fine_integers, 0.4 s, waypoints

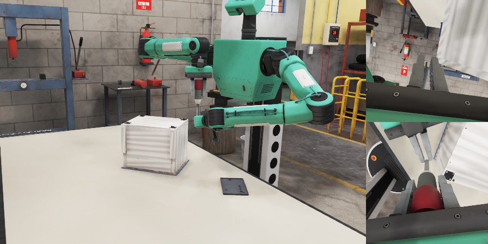R 440 80 330, -1 0 -100, 91 -41 -1, 36. L 442 91 197, -30 -89 -34, 95 -31 0, 10. Base. Camera 1371 1210 559, -58 -78 -24, -80 60 2
44022,7955,33037,-26382,-16970,133,3608,44211,9123,19699,17274,12515,-12185,985,0,0,0

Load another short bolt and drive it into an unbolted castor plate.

45175,5751,35484,-26391,-16977,73,2673,45281,12464,18863,18140,11550,-10788,984,-1,-2,1
